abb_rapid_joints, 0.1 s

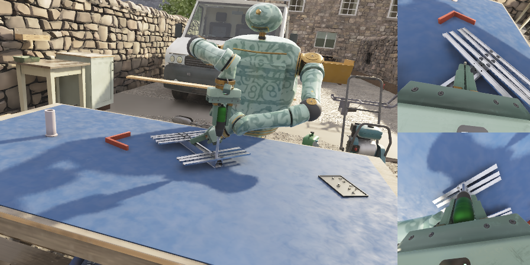R joints 110 0 -109 50 -101 98 -17, 616 -23 177, 1 0 -100, 56 -83 0, 34. L joints 71 10 -89 75 -84 29 -56, 506 -157 45, 6 -87 -50, -100 -7 0, 2. Torso joints 257. Base. Camera 1591 231 457, -90 -31 -31, -35 93 9
T_ROB_R: MoveAbsJ [110.3,0.1,-108.7,49.9,-100.9,98.0,-17.0], vmax, fine, tool0;
T_ROB_R: g_MoveTo 34.5;
T_ROB_L: MoveAbsJ [71.3,10.4,-89.3,74.7,-83.5,29.1,-55.8], vmax, fine, tool0;
T_ROB_L: g_MoveTo 1.6;
Set_torso [257.4];
Set_base [0.0,0.0,0.0];

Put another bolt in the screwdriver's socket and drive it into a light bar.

T_ROB_R: MoveAbsJ [110.2,-0.1,-108.7,49.4,-100.8,98.2,-17.5], vmax, fine, tool0;
T_ROB_R: g_MoveTo 24.5;
T_ROB_L: MoveAbsJ [71.3,10.2,-89.5,74.3,-83.6,29.2,-55.8], vmax, fine, tool0;
T_ROB_L: g_MoveTo 0.0;
Set_base [0.0,0.2,0.0];
